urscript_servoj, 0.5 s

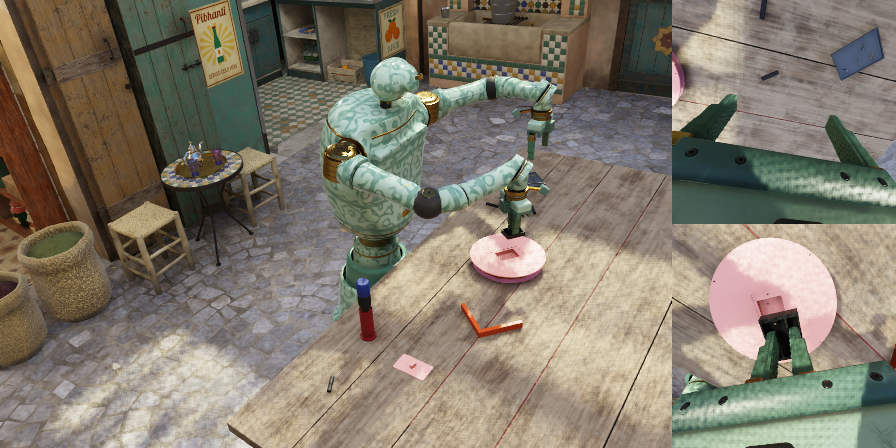R joints 88 3 -76 68 114 -120 51, 546 16 146, 0 0 -100, 81 -59 0, 15. L joints 95 73 -73 107 137 -127 79, 454 400 235, 0 0 -100, 0 100 0, 110. Torso joints 270. Base. Camera 1155 -1408 1173, -59 61 -54, 76 63 -11
servoj([1.5310, 0.0460, -1.3295, 1.1946, 1.9938, -2.1002, 0.8840]) # right
rq_move(220) # right
servoj([1.6602, 1.2749, -1.2823, 1.8675, 2.3880, -2.2116, 1.3759]) # left
rq_move(0) # left
set_torso([0.270])
set_base([0.000, 0.000, 0.0000])

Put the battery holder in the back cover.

servoj([1.5303, 0.0482, -1.3286, 1.1960, 1.9934, -2.0996, 0.8827]) # right
rq_move(236) # right
servoj([1.6613, 1.2732, -1.2829, 1.8678, 2.3887, -2.2131, 1.3783]) # left
set_base([0.001, 0.039, -0.0012])
